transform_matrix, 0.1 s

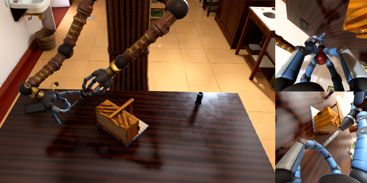R 692 -354 921, 6 84 -54, 98 6 19, 0, tips 0 -7 162, 138 0 164, 0 7 162, -138 0 164. L 661 -228 1048, 16 -74 -66, 2 67 -75, 28, tips 0 23 177, 22 0 177, 0 -24 178, -24 0 178. Base. Camera 1720 48 1982, -75 2 -66, 1 100 2
right matrix: -0.193 0.979 0.057 0.692 0.542 0.058 0.838 -0.354 0.818 0.193 -0.542 0.921; gripper: 0.000; thumb: 0.000 -0.007 0.162; index: 0.138 0.000 0.164; middle: 0.000 0.007 0.162; ring: -0.138 0.000 0.164
left matrix: -0.987 0.022 0.159 0.661 -0.104 0.666 -0.738 -0.228 -0.123 -0.745 -0.655 1.048; gripper: 0.028; thumb: 0.000 0.023 0.177; index: 0.022 0.000 0.177; middle: 0.000 -0.024 0.178; ring: -0.024 0.000 0.178
base: 0.000 0.000 0.000

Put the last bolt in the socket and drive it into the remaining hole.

right matrix: -0.194 0.979 0.057 0.692 0.542 0.059 0.838 -0.354 0.818 0.193 -0.542 0.922; thumb: 0.000 -0.004 0.160; index: 0.137 0.000 0.164; middle: 0.000 0.004 0.160; ring: -0.137 0.000 0.164
left matrix: -0.973 0.172 0.153 0.662 0.003 0.675 -0.738 -0.228 -0.230 -0.718 -0.657 1.049; gripper: 0.013; thumb: 0.003 -0.004 0.160; index: -0.017 -0.001 0.149; middle: 0.001 0.019 0.147; ring: 0.013 -0.001 0.152
